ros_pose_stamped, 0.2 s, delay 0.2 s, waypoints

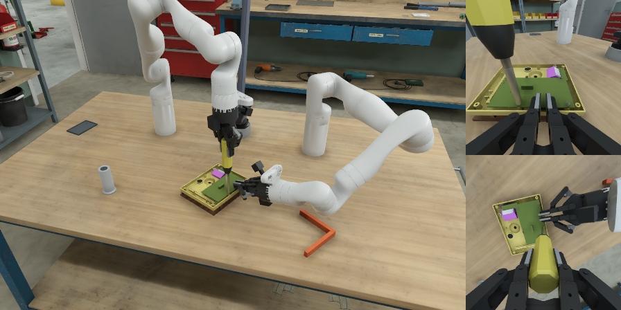R 451 75 216, -1 2 -100, 61 79 1, 30. L 423 112 54, -40 -86 -31, -91 42 0, 8. Camera 1350 345 812, -80 -22 -55, -26 96 -1
right_pose: {position: {x: 0.4509, y: 0.0747, z: 0.2160}, orientation: {x: -0.321, y: -0.947, z: -0.007, w: 0.006}}
right_gripper: {position: 0.0305}
left_pose: {position: {x: 0.4231, y: 0.1122, z: 0.0541}, orientation: {x: 0.434, y: -0.685, z: 0.316, w: 0.493}}
left_gripper: {position: 0.0077}

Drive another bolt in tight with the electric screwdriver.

right_pose: {position: {x: 0.4505, y: 0.0760, z: 0.2172}, orientation: {x: -0.323, y: -0.946, z: -0.007, w: 0.006}}
right_gripper: {position: 0.0218}
left_pose: {position: {x: 0.4231, y: 0.1122, z: 0.0533}, orientation: {x: 0.435, y: -0.686, z: 0.315, w: 0.491}}
left_gripper: {position: 0.0088}
